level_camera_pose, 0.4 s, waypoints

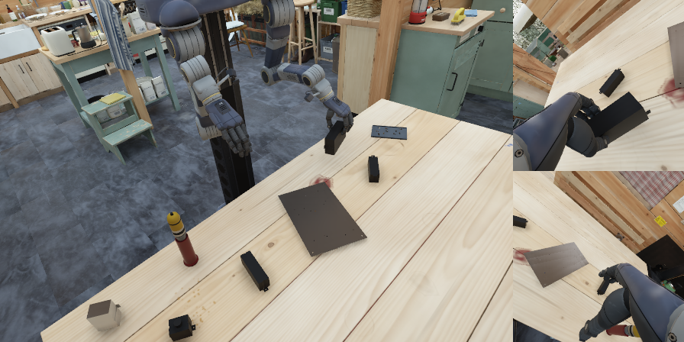R -123 511 787, 0 100 1, 67 1 -75, 96, tips 15 -12 123, 21 106 124, 4 106 125, -13 107 122, -28 104 102. L 250 684 1070, 0 100 0, -84 0 54, 33, tips 15 -22 124, 21 -70 125, 5 -70 126, -12 -70 122, -27 -69 109. Base. Camera 1562, -7 62 78, 99 12 0
R469628447500600501567501425096t500500500i500500500m500500500r500500500l500500500 L563671517500600500416500554033t500500500i500500500m500500500r500500500l500500500 B500500500

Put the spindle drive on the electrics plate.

L563668517500600500416500554018t500468489i498518495m500510497r500504499l500502500
